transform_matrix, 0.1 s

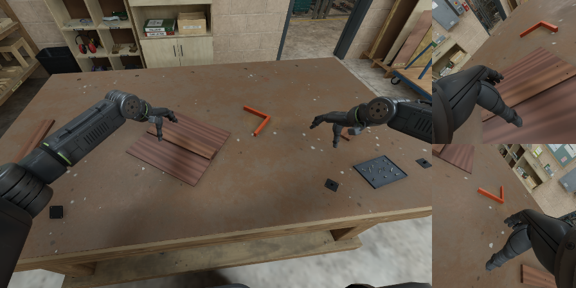R 542 -432 103, 0 0 -100, 94 34 0, 81, tips 13 -10 103, 18 89 104, 3 90 105, -11 90 102, -24 88 86. L 649 100 91, -6 -15 -99, -86 51 -2, 81, tips 13 10 103, 18 -89 104, 3 -90 105, -11 -90 102, -24 -88 86. Base. Camera 132 -11 587, 65 -8 -76, -12 -99 0
right matrix: -0.345 0.939 0.001 0.542 0.939 0.345 0.004 -0.432 0.003 0.002 -1.000 0.103; gripper: 0.081; thumb: 0.013 -0.010 0.103; index: 0.018 0.089 0.104; middle: 0.003 0.090 0.105; ring: -0.011 0.090 0.102; little: -0.024 0.088 0.086
left matrix: -0.503 -0.862 -0.064 0.649 -0.850 0.507 -0.146 0.100 0.158 -0.019 -0.987 0.091; gripper: 0.081; thumb: 0.013 0.010 0.103; index: 0.018 -0.089 0.104; middle: 0.003 -0.090 0.105; ring: -0.011 -0.090 0.102; little: -0.024 -0.088 0.086
base: 0.000 0.000 0.000

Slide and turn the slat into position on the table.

right matrix: -0.345 0.939 0.001 0.542 0.939 0.345 0.004 -0.431 0.004 0.003 -1.000 0.103
left matrix: -0.580 -0.814 -0.008 0.661 -0.814 0.580 -0.011 0.071 0.014 0.000 -1.000 0.095
